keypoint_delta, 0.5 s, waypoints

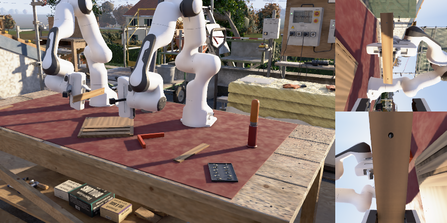R -409 403 1696, 86 15 -48, -13 99 7, 33. L -259 392 1626, -84 0 54, 0 -100 0, 55. Camera 1341, 0 28 96, 100 -1 0

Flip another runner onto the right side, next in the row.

R557506461487499490500434483 L500500500
